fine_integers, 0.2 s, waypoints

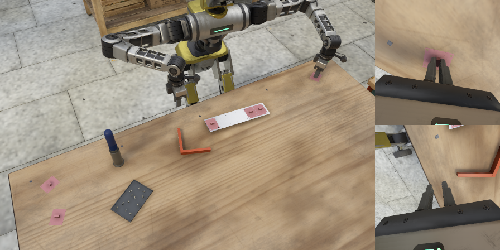R 330 -299 882, 0 0 -100, 100 0 0, 22. L 319 485 776, 0 0 -100, 57 -82 0, 7. Base. Camera 1164 -569 1876, -56 21 -80, 35 94 0
32995,-29873,88212,-22166,-22249,34,2152,31885,48497,77597,29955,9385,-74,653,0,0,0

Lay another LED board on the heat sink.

32996,-29874,88212,-22166,-22251,33,2152,31920,48590,78398,29959,9373,-60,0,-2,-3,-4
